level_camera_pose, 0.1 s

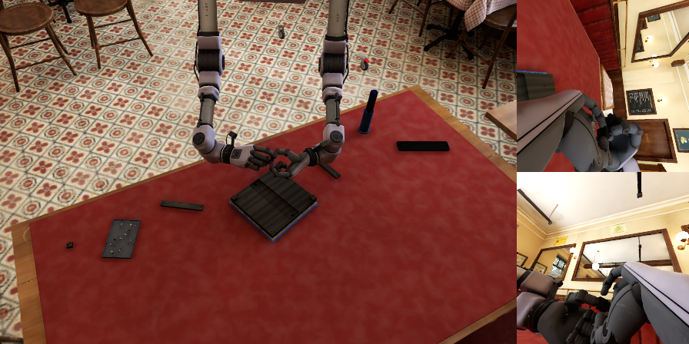R 49 999 872, 92 34 -18, 22 -85 -47, 16, tips 15 25 108, 23 68 109, 5 43 74, -11 40 66, -27 37 60. L 38 995 874, -93 -34 13, 26 -40 88, 5, tips 15 -31 108, 22 -58 110, 5 -45 63, -12 -43 56, -28 -40 51. Base. Camera 1205, 0 77 64, 100 0 0
R512750468592534482522415453016t500500500i500500500m500500500r500500500l500500500 L510749469407466513526460588005t500500500i500500500m500500500r500500500l500500500 B500500500

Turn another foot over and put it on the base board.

R513750468592534482522415453011t500504500i500496500 L510749469407466513526460588000t503487495i499512493m500500501
